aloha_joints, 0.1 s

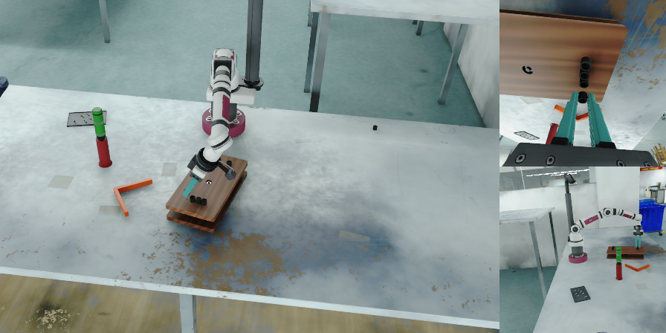R joints -7 63 49 -52 95 90, 520 -37 103, -11 -42 -90, 97 -24 -1, 16. Camera 1758 244 1191, -79 -6 -62, -11 99 4
[-0.118, 1.098, 0.862, -0.915, 1.651, 1.564, 0.20]

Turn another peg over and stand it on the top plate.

[-0.122, 1.113, 0.880, -0.911, 1.611, 1.594, 0.13]
